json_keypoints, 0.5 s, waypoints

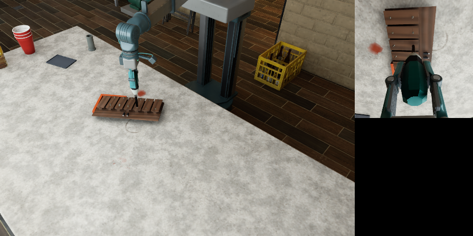R 849 258 182, 1 1 -100, 80 60 1, 33. Base. Camera 1465 1122 936, -52 -51 -68, -70 72 0
{"arm": {"points": [847.8, 256.4, 301.7, 827.7, 241.7, 181.4, 870.4, 273.7, 182.1]}, "base": [0.0, 0.0, 0.000]}

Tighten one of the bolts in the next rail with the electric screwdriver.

{"arm": {"points": [847.3, 256.4, 304.0, 834.6, 247.1, 183.7, 862.6, 268.1, 184.2]}}
